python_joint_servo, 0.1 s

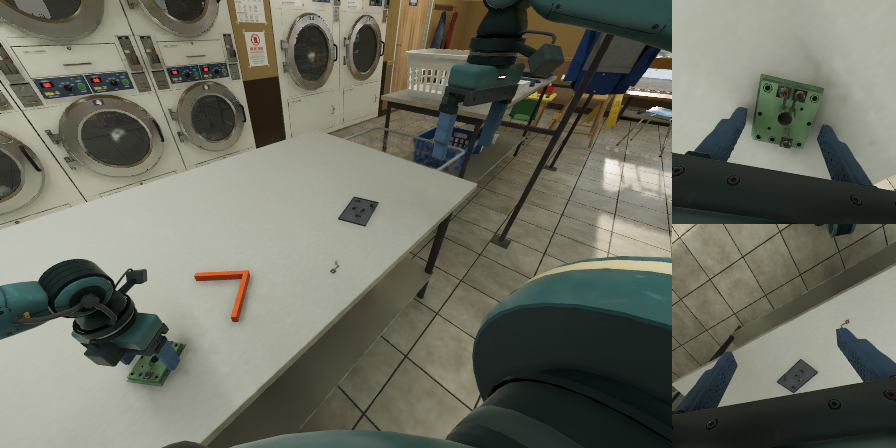R joints -5 116 20 95 118 -101 13, 369 -453 345, 0 0 -100, 0 100 0, 110. L joints 89 35 -108 97 -93 71 27, 460 145 27, 0 -1 -100, -59 -81 0, 79. Torso joints 329. Base. Head -30 38. Camera 104 -43 509, 68 -39 -62, -50 -87 0
right.servo_j([-0.083, 2.026, 0.357, 1.655, 2.055, -1.770, 0.235])
right.gripper.move(0.110)
left.servo_j([1.553, 0.610, -1.892, 1.700, -1.624, 1.238, 0.464])
left.gripper.move(0.079)
torso.move(0.329)
base.move(0.000, 0.000, 0.000)
head.move(-0.522, 0.663)

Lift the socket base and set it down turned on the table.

left.servo_j([1.536, 0.606, -1.898, 1.693, -1.640, 1.221, 0.467])
